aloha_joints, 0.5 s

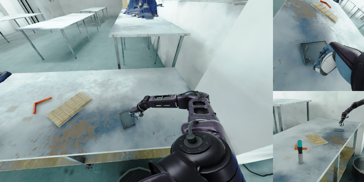R joints 41 63 -74 96 74 -36 5, 424 -235 51, -23 10 -97, 86 49 -15, 2, tips 15 29 90, 15 50 91, 5 37 63, -8 34 55, -18 33 50. Torso joints 728. Base. Head -34 44. Camera 118 -49 693, 59 -40 -70, -56 -83 0
[0.714, 1.096, -1.292, 1.679, 1.292, -0.622, 0.082, 0.03, 0.015, 0.029, 0.090, 0.015, 0.050, 0.091, 0.005, 0.037, 0.063, -0.008, 0.034, 0.055, -0.018, 0.033, 0.050, 0.728, 0.000, 0.000, 0.000, -0.594, 0.776]

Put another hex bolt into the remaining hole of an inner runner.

[0.674, 1.048, -1.301, 1.585, 1.362, -0.572, -0.014, 0.03, 0.015, 0.029, 0.090, 0.015, 0.050, 0.091, 0.005, 0.037, 0.063, -0.008, 0.034, 0.055, -0.018, 0.033, 0.050, 0.728, 0.000, 0.000, 0.000, -0.594, 0.776]
